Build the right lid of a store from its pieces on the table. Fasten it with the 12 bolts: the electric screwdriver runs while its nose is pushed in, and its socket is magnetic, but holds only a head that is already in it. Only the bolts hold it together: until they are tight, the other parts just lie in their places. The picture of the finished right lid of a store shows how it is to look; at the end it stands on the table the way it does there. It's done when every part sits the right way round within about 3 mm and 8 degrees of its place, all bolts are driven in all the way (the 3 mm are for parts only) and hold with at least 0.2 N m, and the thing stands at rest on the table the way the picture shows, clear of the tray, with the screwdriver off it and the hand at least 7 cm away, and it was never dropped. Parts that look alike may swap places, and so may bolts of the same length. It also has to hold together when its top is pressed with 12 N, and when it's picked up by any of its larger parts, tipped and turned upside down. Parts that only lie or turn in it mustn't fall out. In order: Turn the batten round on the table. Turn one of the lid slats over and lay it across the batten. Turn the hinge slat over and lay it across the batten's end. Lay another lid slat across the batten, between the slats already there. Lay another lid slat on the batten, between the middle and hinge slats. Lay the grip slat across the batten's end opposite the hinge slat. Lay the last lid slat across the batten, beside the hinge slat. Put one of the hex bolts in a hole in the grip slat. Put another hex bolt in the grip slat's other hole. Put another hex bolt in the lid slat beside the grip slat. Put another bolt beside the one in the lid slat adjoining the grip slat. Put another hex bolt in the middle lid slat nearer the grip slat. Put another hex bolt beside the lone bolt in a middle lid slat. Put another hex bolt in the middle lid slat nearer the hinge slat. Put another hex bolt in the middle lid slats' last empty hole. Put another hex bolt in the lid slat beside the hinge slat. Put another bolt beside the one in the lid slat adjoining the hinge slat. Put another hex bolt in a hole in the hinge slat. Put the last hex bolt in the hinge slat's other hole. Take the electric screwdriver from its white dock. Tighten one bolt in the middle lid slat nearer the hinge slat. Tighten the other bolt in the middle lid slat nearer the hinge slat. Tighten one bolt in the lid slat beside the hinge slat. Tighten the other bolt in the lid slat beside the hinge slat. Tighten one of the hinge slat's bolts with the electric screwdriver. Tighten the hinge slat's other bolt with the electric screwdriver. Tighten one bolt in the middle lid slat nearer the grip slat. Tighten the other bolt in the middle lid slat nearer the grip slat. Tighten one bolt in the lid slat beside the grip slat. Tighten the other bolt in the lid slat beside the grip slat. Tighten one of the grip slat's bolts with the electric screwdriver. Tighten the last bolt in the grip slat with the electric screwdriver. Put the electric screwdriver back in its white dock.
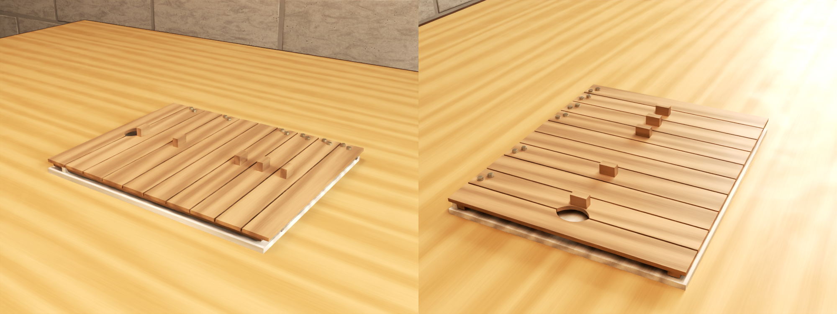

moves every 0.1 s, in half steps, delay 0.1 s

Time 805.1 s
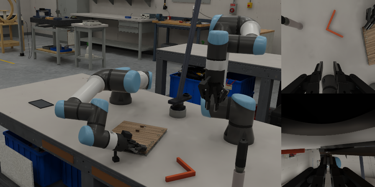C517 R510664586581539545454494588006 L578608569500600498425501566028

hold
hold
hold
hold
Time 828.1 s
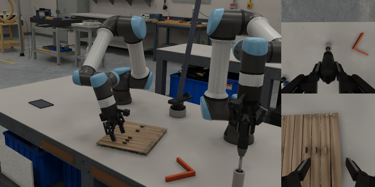C517 R482660604534594492461506408085 L594605509500600498425501566035

L488424513502506501500
L474442528502512501500
L459466547500518500500
L447484563500522500500
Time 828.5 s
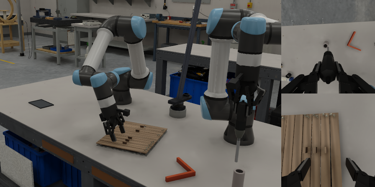C517 R482660604534594492461506408085 L590590514500600499429501571035

L438494571500526500500
L436500572500528500500
L434502572500530500500
L434502572501528502500
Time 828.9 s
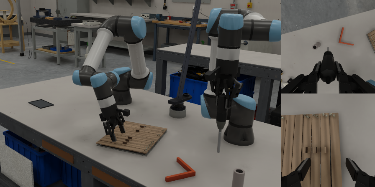C517 R482660604534594492461506408085 L576590529501600498445502583035

L433504574501528502500
L437506575500528500500
L438506573500528500500
L438508571499528502500
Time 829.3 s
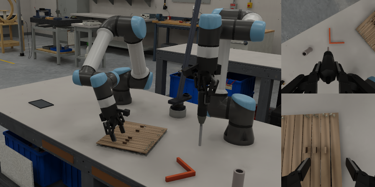C517 R482660604534594492461506408085 L561592547501600498466502594035

L438512571501528502500
L439514569502528501500
L436514570500528500500
L436516572499526502500
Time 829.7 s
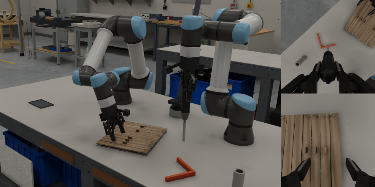C517 R482660604534594492461506408085 L547595563500600498487502599035

L440518573501526502500
L440520573502528501500
L438522571502528501500
L439524569501526502500
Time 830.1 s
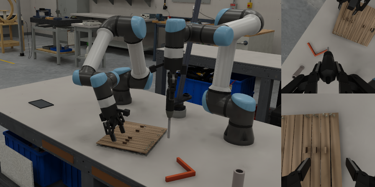C517 R482660604534594492461506408085 L533600579500600499508501600035

L439524569501526502500
L438526571499528502500
L437528568500528500500
L443530562502524501500
